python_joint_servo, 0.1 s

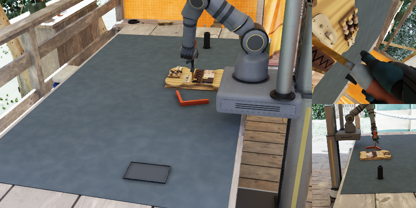R joints -9 45 -31 127 -98 47 91, 318 -308 148, -57 -73 -38, 80 -60 -6, 0, tips 57 79 66, 17 26 67, 4 21 56. Torso joints 586. Base. Camera 33 1505 831, 24 -85 -46, -97 -26 -4
arm.servo_j([-0.159, 0.779, -0.537, 2.213, -1.713, 0.819, 1.596])
arm.gripper.move(0.000)
arm.move_thumb(0.057, 0.079, 0.066)
arm.move_index(0.017, 0.026, 0.067)
arm.move_middle(0.004, 0.021, 0.056)
torso.move(0.586)
base.move(0.000, 0.000, 0.000)

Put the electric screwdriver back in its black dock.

arm.servo_j([-0.159, 0.773, -0.538, 2.217, -1.714, 0.818, 1.596])
arm.move_thumb(0.054, 0.080, 0.068)
arm.move_index(0.018, 0.025, 0.060)
arm.move_middle(0.005, 0.025, 0.051)
